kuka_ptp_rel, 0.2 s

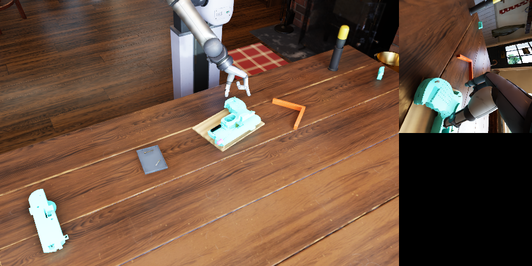R joints 140 40 11 109 1 -7 -102, 528 -188 94, 37 -18 -91, 39 92 -2, 52, tips 13 -6 104, 13 81 106, 6 36 63, -8 34 55. Torso joints 696. Base. Camera 1406 -883 884, -64 38 -67, 51 86 1

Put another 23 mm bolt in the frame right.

PTP_REL {A1 -4.31, A2 0.35, A3 3.33, A4 -7.58, A5 -0.90, A6 -12.09, A7 -1.81}
GRIP(52.4)
